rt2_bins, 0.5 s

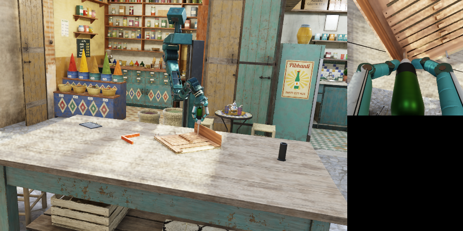R -53 482 132, 2 1 -100, 79 -62 1, 25, tips 0 -19 151, 19 11 151, -18 11 151. Base. Camera 468 2332 605, -18 -96 -23, -98 17 5

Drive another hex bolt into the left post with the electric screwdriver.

0 127 129 129 128 128 128 237 128 128 128 128 128 128 128 128 128 128 128 128
